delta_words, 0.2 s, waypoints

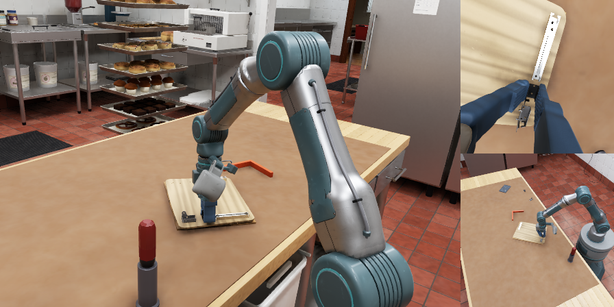R -20 581 1006, 4 99 -13, 26 -13 -96, 17. Base. Camera 609, 2 36 93, 100 -7 0

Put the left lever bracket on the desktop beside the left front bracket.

R down 1 tipaway 0 open 15 B500500500
